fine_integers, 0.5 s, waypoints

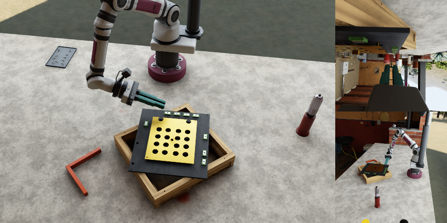R 332 29 126, 2 94 -33, -100 4 5, 6. Camera 1135 170 966, -67 -10 -73, -15 99 0
33160,2950,12558,-14038,15088,10493,598

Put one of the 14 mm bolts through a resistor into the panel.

32525,4095,10716,-14078,14548,10529,0
